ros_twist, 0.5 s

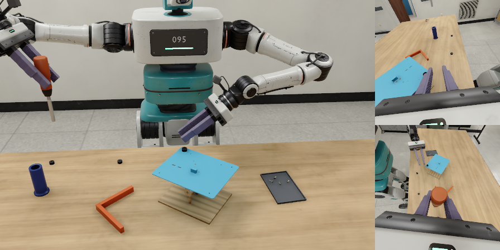R 432 -378 1134, 17 62 -77, 97 -26 0, 37. L 373 1 903, 17 -81 -57, -98 -18 -3, 32. Base. Camera 1356 -65 1503, -87 7 -50, 8 100 0

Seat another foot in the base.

right_twist: {linear: {x: 0.000, y: 0.000, z: 0.000}, angular: {x: 0.00, y: 0.00, z: 0.00}}
right_gripper: {position: 0.028}
left_twist: {linear: {x: -0.113, y: 0.002, z: -0.154}, angular: {x: 0.89, y: 0.13, z: -0.29}}
left_gripper: {position: 0.032}
cmd_vel: {linear: {x: 0.000, y: 0.000}, angular: {z: 0.000}}
